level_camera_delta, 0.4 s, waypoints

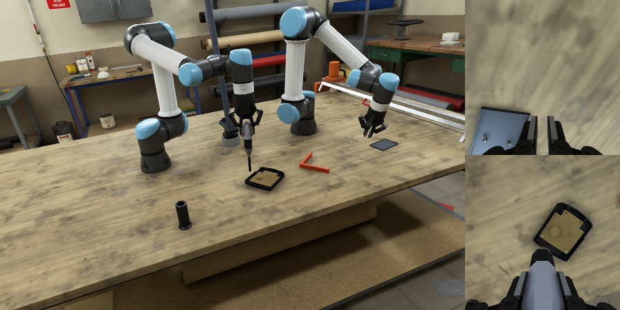R 16 440 1088, 1 100 -1, 100 -1 -2, 31. L 587 596 1308, -7 95 32, -76 -26 60, 11. Camera 684, -4 45 89, 100 9 0

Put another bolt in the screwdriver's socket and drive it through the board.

R500499500500500500490 L589511548502481465500
